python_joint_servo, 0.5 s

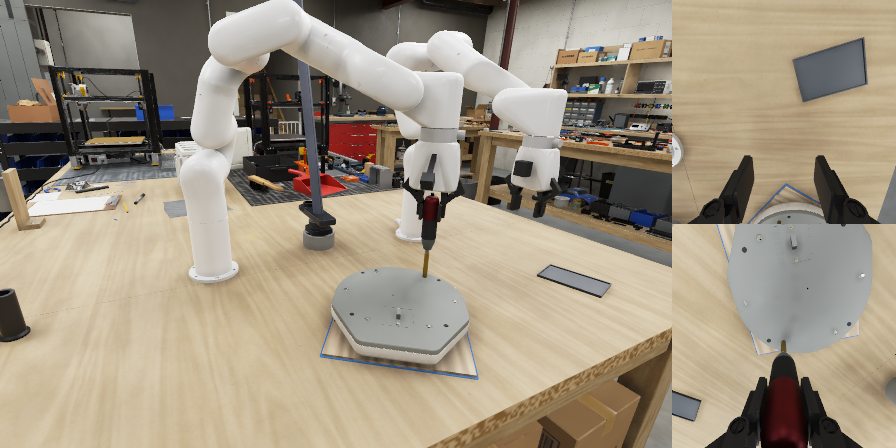R joints 70 15 -17 101 4 64 100, 377 112 215, 1 0 -100, -75 -66 -1, 33. L joints 156 23 -171 146 4 57 72, 391 419 191, 0 1 -100, 100 0 0, 60. Camera 978 -419 456, -84 41 -34, 43 90 2
right.servo_j([1.215, 0.263, -0.295, 1.761, 0.075, 1.122, 1.749])
right.gripper.move(0.033)
left.servo_j([2.724, 0.399, -2.992, 2.540, 0.065, 0.993, 1.260])
left.gripper.move(0.060)

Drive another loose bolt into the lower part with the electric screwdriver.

right.servo_j([1.214, 0.277, -0.294, 1.744, 0.074, 1.140, 1.753])
right.gripper.move(0.000)
left.servo_j([2.724, 0.398, -2.992, 2.539, 0.065, 0.994, 1.260])
